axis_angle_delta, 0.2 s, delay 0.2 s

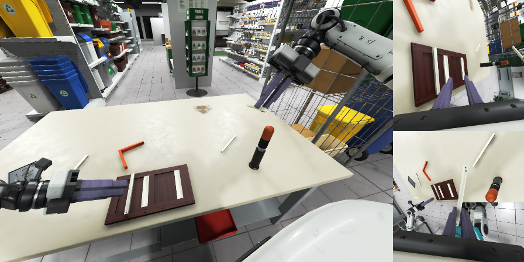R 392 -411 325, 0 61 -80, -61 -63 -48, 12. L 464 74 109, 0 -83 -56, -10 -55 83, 34. Base. Head -28 38. Camera 146 -40 527, 70 -37 -61, -47 -88 0

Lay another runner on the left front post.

right position: 0.2 9.5 -1.6; rotation: 0.83 -0.39 0.40 15.6; gripper: 0.0
left position: -0.7 0.3 1.1; rotation: -0.99 0.14 0.09 10.9
base: 0.0 0.0 0.0
